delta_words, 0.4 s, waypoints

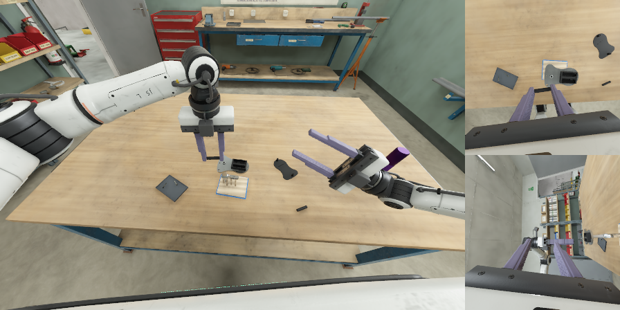R 192 293 289, -87 -27 41, -35 93 -14, 60. L -62 374 318, 0 100 0, 100 0 2, 43. Base. Head -4 49. Camera 588, 0 76 65, 100 0 0

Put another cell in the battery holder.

R left 1 near 1 tipaway 0 L right 72 down 20 cw 11 close 4 B500500500 E500500
